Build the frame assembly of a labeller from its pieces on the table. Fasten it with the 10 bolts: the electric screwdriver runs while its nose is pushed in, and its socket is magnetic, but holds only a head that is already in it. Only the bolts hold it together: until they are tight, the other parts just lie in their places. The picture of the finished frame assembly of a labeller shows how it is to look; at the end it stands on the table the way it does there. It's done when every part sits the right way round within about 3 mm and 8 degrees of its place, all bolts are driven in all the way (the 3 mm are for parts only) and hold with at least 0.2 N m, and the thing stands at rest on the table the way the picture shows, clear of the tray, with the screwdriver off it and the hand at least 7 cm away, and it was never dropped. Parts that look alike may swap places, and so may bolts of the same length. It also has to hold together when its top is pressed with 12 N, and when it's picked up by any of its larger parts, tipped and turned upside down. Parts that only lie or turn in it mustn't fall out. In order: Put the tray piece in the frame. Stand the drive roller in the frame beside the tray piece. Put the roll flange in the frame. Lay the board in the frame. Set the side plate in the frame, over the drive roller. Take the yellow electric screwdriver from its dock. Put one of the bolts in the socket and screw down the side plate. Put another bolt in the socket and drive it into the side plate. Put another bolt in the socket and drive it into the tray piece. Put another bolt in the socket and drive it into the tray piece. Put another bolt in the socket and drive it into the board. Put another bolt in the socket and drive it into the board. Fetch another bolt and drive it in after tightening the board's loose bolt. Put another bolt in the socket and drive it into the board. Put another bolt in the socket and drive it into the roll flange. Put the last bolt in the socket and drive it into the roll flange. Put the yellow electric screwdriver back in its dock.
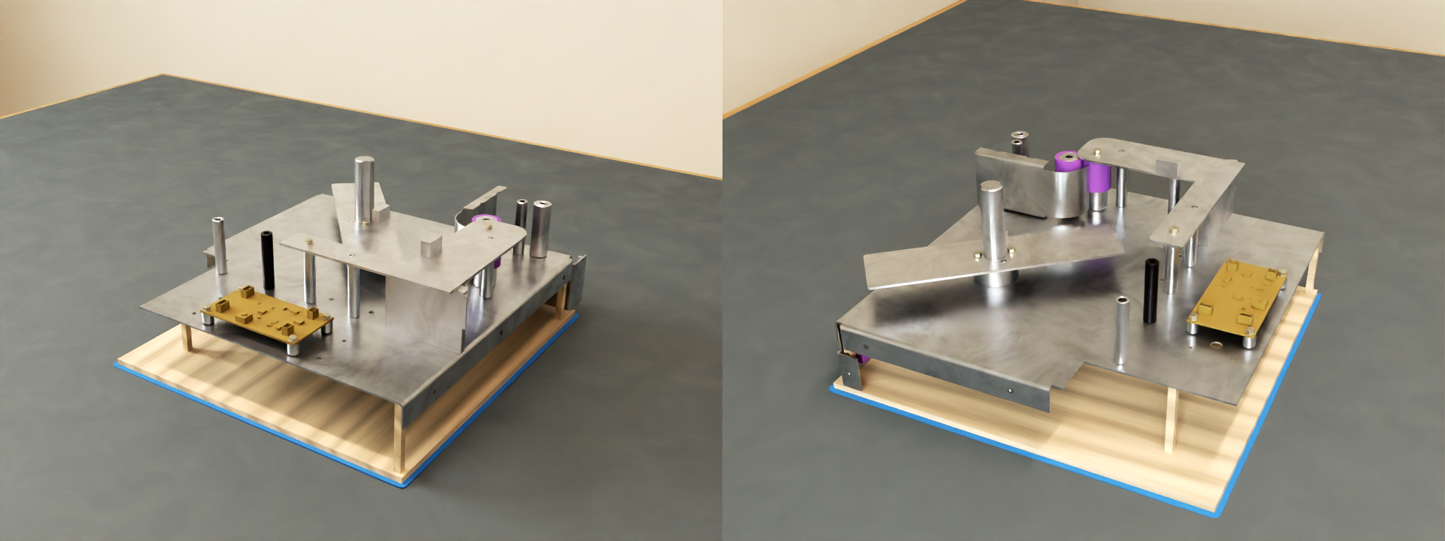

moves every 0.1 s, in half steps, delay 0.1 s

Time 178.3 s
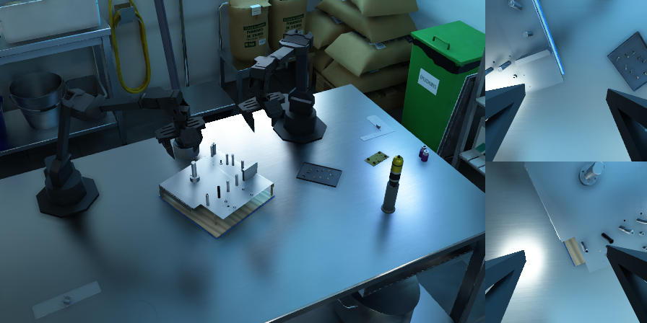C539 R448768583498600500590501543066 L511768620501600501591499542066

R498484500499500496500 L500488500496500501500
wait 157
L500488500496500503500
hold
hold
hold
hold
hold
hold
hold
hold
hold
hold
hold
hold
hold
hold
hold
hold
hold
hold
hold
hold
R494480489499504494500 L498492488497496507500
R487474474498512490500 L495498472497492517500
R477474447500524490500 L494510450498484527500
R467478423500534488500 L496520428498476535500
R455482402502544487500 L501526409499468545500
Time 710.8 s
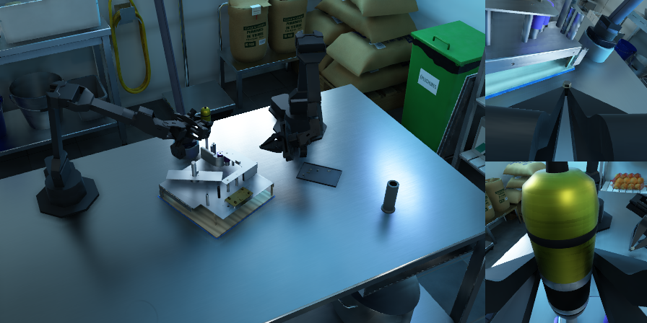C539 R464777645556536575580502440034 L510804641407536503489464593002

hold
hold
hold
hold
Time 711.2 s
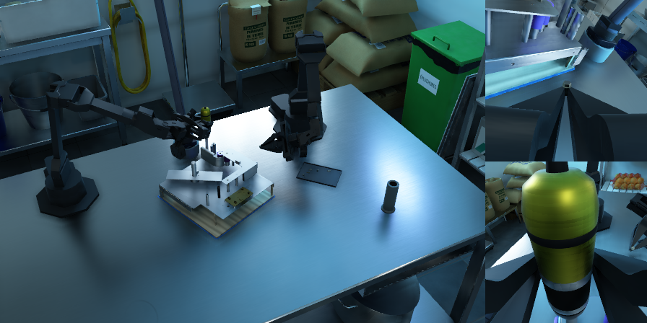C539 R463777645556536575580502440034 L510804641407536503489464593002

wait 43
R498488500498500498500 L495490497495500505500
R498452500500500490500 L491486497491500510500
R498436502500498488500 L487476494484500515500
R498432502 L483470495479502520500
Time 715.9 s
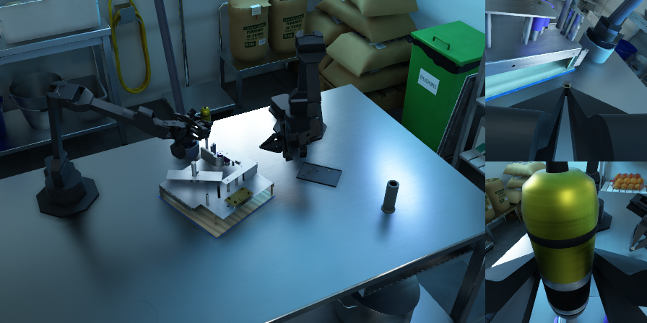C539 R463776645556535575580501440034 L510803641406534502490467594002

R500420502 L480462491474500525500
R502406502 L478454488467500530500
R503394506500500486500 L477452486465498530500
R507386507497500484500 L479452485464496528500
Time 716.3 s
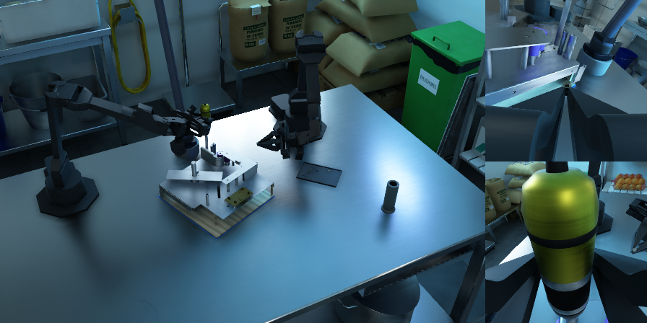C539 R464772645555536575580502440034 L507798639403522498494481598002

R519394507494502489500 L480460487469496523500
R538412508493506495500 L478466490475496518500
R562424506494512499500 L476474492484496511500
R588434505494518499500 L475478494489498506500
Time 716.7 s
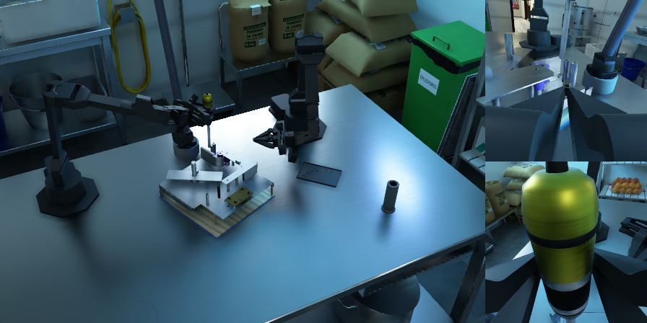C539 R467761646557538573579500438034 L504792637401510494494497600002

R610436502493526497500 L473484496
R624426499495532493500 L473484498494498501500
R620416500498534486500 L473484498
R606408500503532481500 L476484500
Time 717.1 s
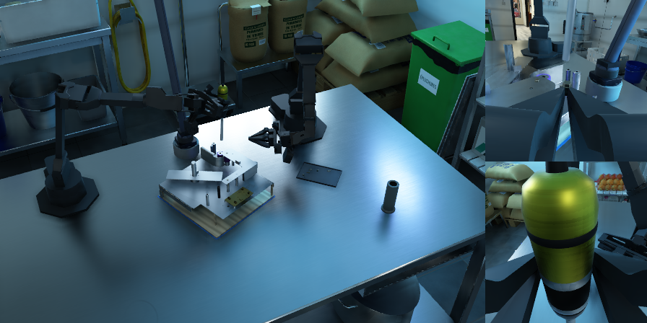C539 R484756646565542563569502427034 L500791637401509493493499600002

R581416500505526479500 L478486500
R557434502505518481500 L482486501
R531462503504510487500 L488488500
R513484504503506493500
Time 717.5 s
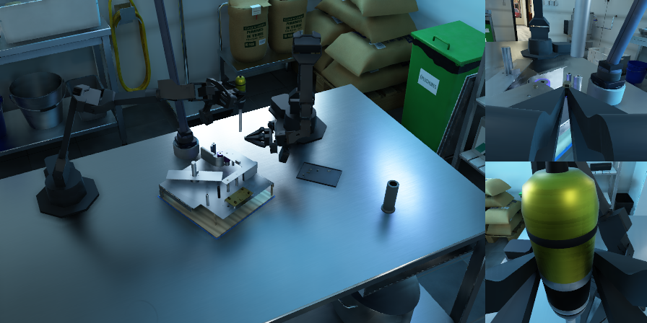C539 R497749646575538554558499419034 L497791637401509493493499600002

R498478502503502493500 L496488499
R488460502504500489500 L498490498
R486452502
R488448500502500489500
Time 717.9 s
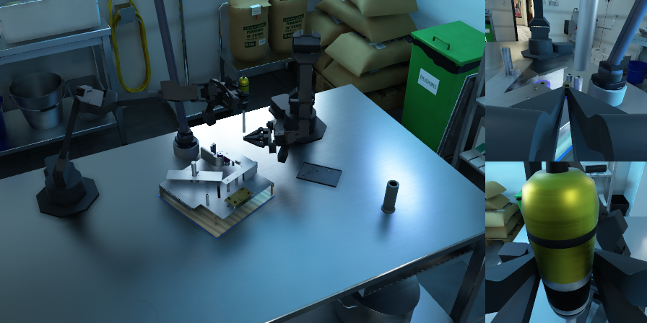C539 R498752646576537553558499418034 L496791637401509493493499600002

R489442498502502489500
hold
hold
hold
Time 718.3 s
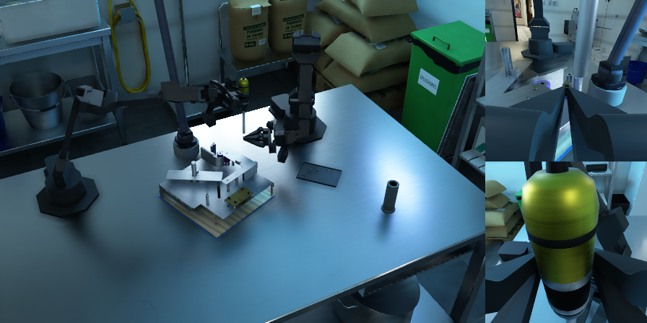C539 R498752646576538553558499418034 L496791637401509493493499600002

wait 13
L500490500498500502509
L499488504496500501500
L500484510
L500482514
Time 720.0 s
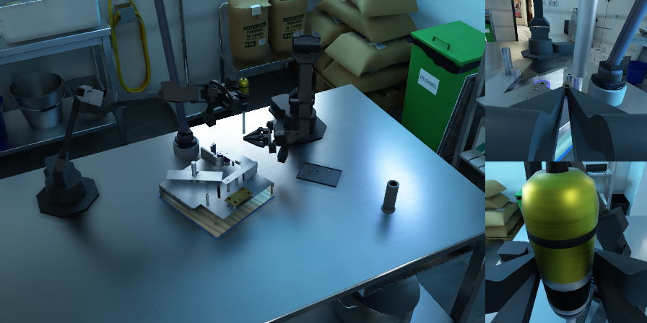C539 R498752646576538553558499418034 L496791637401509493493499600002

R490442500 L500480514496502503500
L500482512496502503509
hold
L501486504
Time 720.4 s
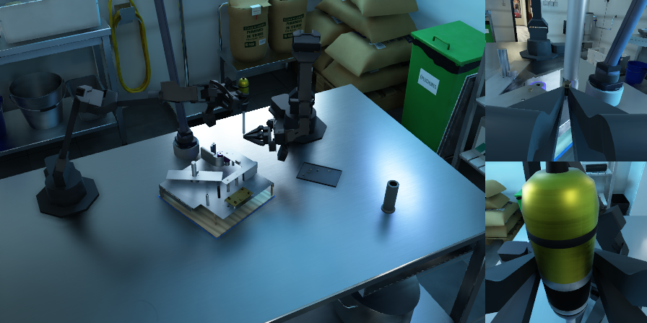C539 R498752646576538553558499418034 L496790639401508493493499600003

L500490500
L500490498498500500500
hold
hold
hold
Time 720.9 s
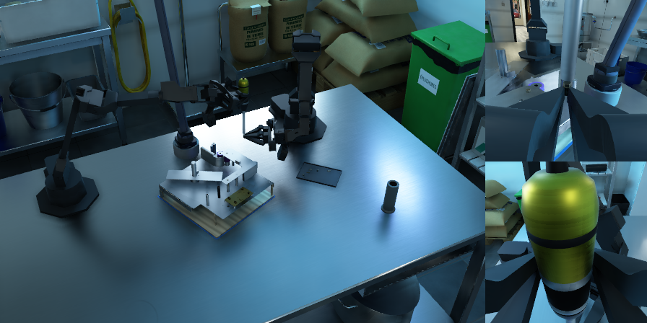C539 R498752646576538553558499418034 L496790639401508494493498600003

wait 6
L500486498494500501500
L500482498
L500480498
L500476498
L500476498492500501500
L500476498
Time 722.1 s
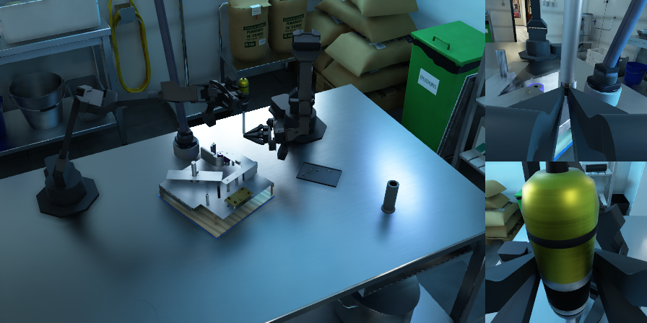C539 R498752646576538553558499418034 L496789639401508493493499600003

L500474498
L500472498492500503500
L500470498
L499472496492500503500
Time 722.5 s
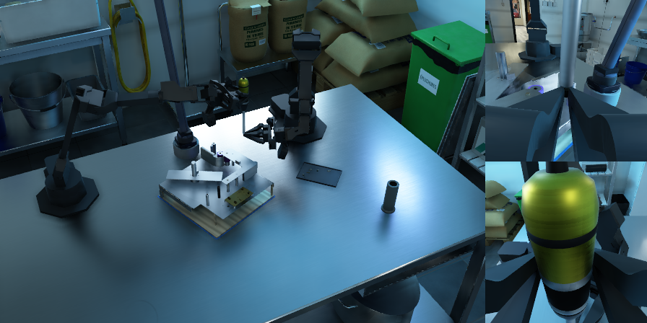C539 R498752646576538553557500418034 L496788639401508494493499600003

hold
L499476496
L499480496494500503500
L499482496
L499484494
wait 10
R490448500 L499482496494500503490
